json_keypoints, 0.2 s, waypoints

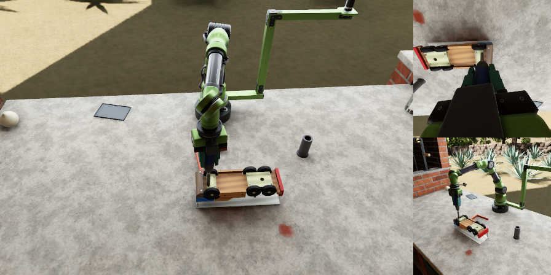R 478 -60 986, 0 0 -100, 13 -99 0, 33. Camera 1060 -115 1685, -70 6 -71, 7 100 1
{"arm": {"points": [477.8, -60.0, 1105.6, 474.6, -33.6, 985.7, 481.6, -85.9, 985.6]}}

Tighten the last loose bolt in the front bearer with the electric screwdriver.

{"arm": {"points": [477.7, -60.0, 1109.6, 475.5, -38.6, 989.7, 480.7, -81.0, 989.6]}}
